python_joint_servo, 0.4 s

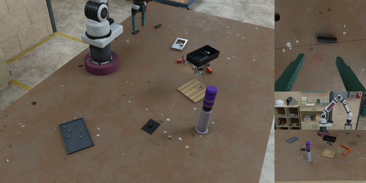R joints -88 33 116 -11 37 91, 12 358 60, 1 -1 -100, 20 98 0, 68. Camera 682 -855 767, -37 66 -66, 87 49 1
arm.servo_j([-1.543, 0.572, 2.017, -0.189, 0.652, 1.592])
arm.gripper.move(0.068)

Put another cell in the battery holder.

arm.servo_j([-1.620, 0.604, 2.018, -0.160, 0.599, 1.660])
